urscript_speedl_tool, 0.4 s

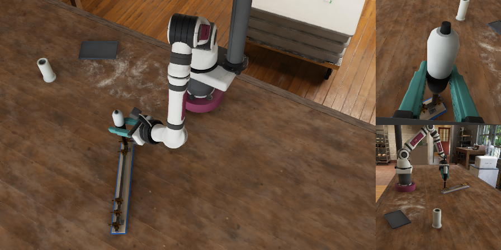R -225 953 629, -76 47 45, 51 0 86, 30. Camera 1848, -1 84 55, 100 1 0

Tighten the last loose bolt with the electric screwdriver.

speedl(in_tool([-0.002, -0.001, 0.002, 0.00, 0.00, 0.00]), a=5)
rq_move(255)
